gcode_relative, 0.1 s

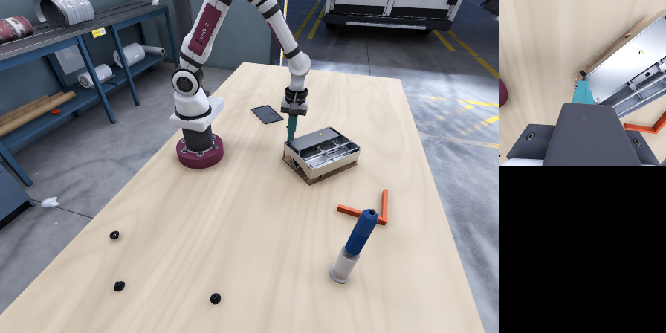R 318 80 93, 0 0 -100, 100 1 0, 0. Camera 400 -648 591, -23 71 -66, 95 30 0

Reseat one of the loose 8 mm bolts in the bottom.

G4 P0
